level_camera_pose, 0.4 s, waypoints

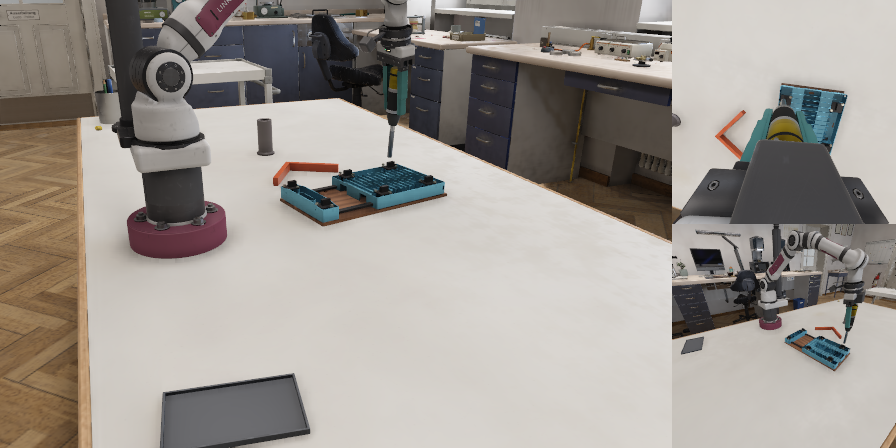R 129 251 1301, 4 99 16, 57 11 -81, 33. Camera 1186, 0 38 93, 100 0 0
R532563575504599516557511419033

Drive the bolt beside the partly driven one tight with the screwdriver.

R529562579509599507557500418001
